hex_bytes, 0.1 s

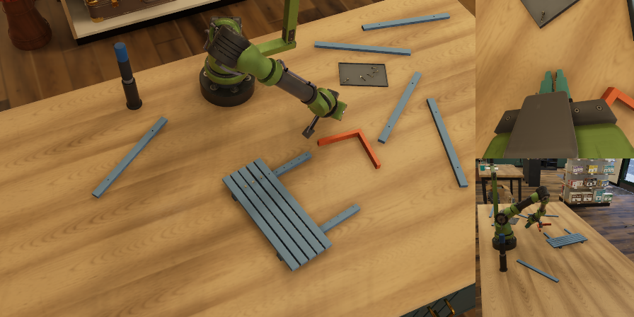R 271 1153 986, 30 78 55, 88 0 -47, 11. Camera 1171, 0 82 57, 100 1 0

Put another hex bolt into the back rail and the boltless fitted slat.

800800800800800800EE1
